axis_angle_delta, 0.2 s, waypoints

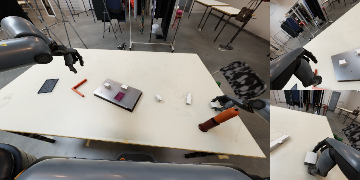R 447 -523 16, 5 42 -91, 96 -27 -7, 29, tips 17 15 124, 26 77 125, 6 44 75, -13 40 66. L 522 330 244, 0 0 -100, -100 0 0, 27, tips 17 -16 123, 26 -76 125, 6 -44 75, -13 -40 66. Base. Camera 127 3 541, 64 2 -77, 4 -100 0

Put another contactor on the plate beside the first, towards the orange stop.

right position: 0.0 0.0 0.0; gripper: 2.1; thumb: 0.0 0.5 0.0; index: -0.1 -0.6 0.0; middle: 0.0 0.0 -0.1; ring: 0.0 0.0 0.0
left position: 0.0 0.0 0.0; gripper: 2.8; thumb: 0.0 0.0 0.0; index: 0.1 0.0 0.0; middle: 0.0 0.0 0.0; ring: 0.0 0.0 0.0
base: 0.0 0.0 0.0
